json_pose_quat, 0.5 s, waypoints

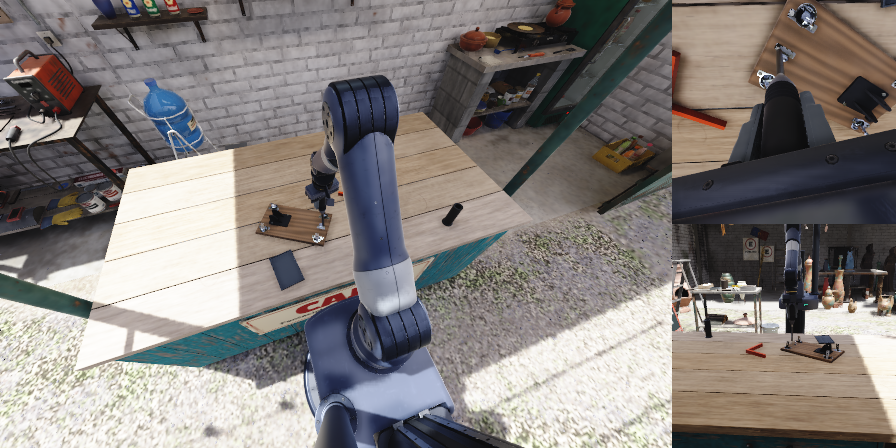R 551 14 943, 16 5 -99, -29 96 0, 33. Base. Camera 10 131 1604, 54 -18 -82, -31 -95 0
{"arm": {"position": [0.551, 0.014, 0.943], "rotation": [0.080, -0.144, 0.986, 0.012], "gripper": 0.033}, "base": [0.000, 0.000, 0.000]}

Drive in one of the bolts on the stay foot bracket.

{"arm": {"position": [0.555, 0.014, 0.973], "gripper": 0.000}}
